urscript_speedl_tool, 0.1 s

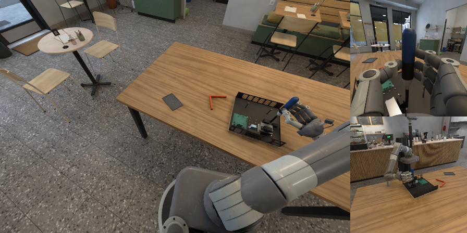R 625 595 448, -54 -12 83, 83 4 55, 26, tips 0 -26 176, 30 21 177, 0 23 177, -30 23 178. Base. Head 12 56. Camera 787, 0 83 56, 100 0 0

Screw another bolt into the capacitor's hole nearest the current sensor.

speedl(in_tool([-0.004, -0.012, -0.023, 0.00, 0.00, 0.00]), a=5)
rq_move(237)
set_thumb([0.000, 0.000, 0.000])
set_index([0.000, 0.000, 0.000])
set_middle([0.000, 0.000, 0.000])
set_ring([0.000, 0.000, 0.000])
set_base([0.000, 0.000, 0.00])
set_head([0.00, 0.00])
